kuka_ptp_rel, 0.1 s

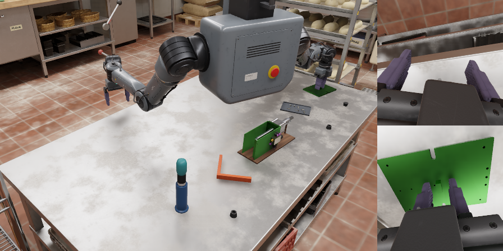R joints 36 42 48 32 44 -83 68, 321 -806 781, 0 0 -100, -13 99 0, 30. L joints 37 3 14 64 -28 -102 14, 617 319 809, 0 0 -100, 0 -100 0, 94. Torso joints 388. Base. Camera -902 692 1616, 75 -39 -53, -45 -89 1

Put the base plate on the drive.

R: PTP_REL {A1 -0.04, A2 -0.04, A3 0.01, A4 0.07, A5 0.05, A6 -0.03, A7 -0.04}
R: GRIP(3.1)
